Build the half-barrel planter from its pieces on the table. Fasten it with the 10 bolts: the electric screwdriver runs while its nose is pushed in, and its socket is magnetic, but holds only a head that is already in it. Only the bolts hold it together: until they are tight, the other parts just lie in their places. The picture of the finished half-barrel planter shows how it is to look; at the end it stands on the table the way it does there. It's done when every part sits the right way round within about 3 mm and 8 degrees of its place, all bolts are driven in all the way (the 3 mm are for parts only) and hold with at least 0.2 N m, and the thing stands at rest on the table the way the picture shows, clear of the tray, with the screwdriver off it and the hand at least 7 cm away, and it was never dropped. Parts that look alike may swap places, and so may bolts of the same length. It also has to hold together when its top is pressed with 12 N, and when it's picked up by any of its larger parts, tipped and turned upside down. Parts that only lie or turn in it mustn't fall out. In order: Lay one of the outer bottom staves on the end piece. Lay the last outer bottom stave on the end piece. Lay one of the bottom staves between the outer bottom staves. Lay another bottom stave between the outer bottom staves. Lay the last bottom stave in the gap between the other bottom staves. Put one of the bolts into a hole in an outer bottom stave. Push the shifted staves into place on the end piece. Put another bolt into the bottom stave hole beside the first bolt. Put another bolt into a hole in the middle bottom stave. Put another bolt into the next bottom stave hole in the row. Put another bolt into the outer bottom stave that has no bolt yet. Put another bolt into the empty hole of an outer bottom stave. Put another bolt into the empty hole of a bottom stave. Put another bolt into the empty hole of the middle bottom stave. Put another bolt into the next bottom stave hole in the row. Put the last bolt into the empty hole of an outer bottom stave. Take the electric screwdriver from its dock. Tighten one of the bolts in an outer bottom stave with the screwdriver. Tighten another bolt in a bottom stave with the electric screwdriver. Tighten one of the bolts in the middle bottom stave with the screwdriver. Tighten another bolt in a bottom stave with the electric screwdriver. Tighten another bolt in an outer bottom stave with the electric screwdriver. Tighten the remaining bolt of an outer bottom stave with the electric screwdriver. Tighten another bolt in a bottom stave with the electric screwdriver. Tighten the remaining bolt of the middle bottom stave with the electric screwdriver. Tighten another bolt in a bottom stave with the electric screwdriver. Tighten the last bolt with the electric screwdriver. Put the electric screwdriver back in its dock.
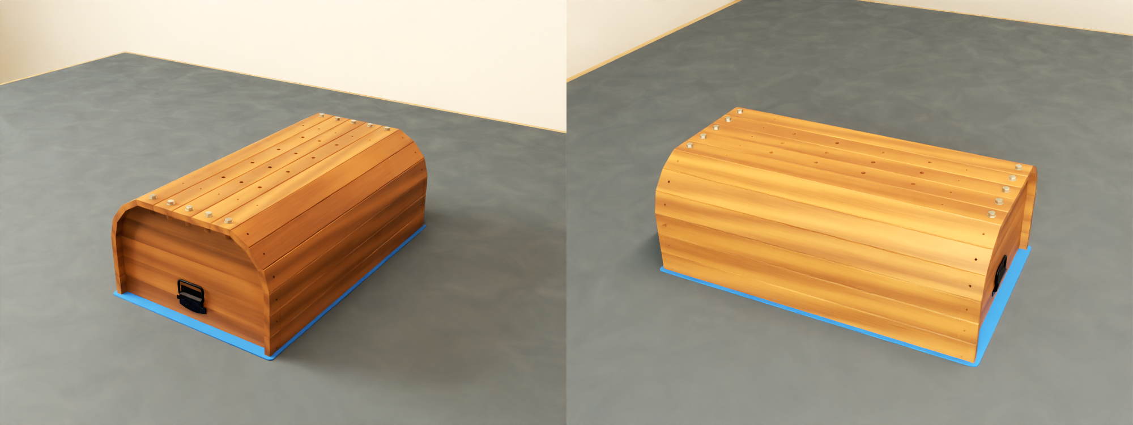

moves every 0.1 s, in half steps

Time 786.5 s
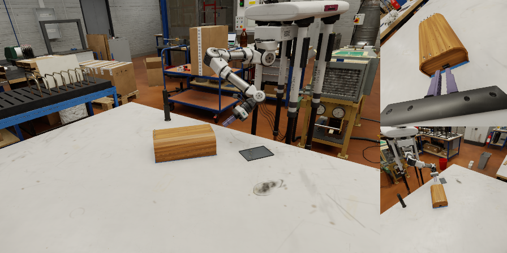C525 R539636541421560486499522598012e529558604

R591536540467528456500
R580534523470530452500
R571534510472532451500e492570539
R562532494475534452500e501590539
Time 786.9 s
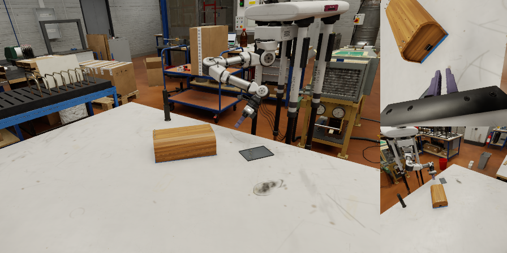C525 R556643546441579485529538588012e526573613

R554532478475536454500e515632544
R543530461478538455500e533650540
R536536445482538453500e549654523
R524530426484538452500e560634500
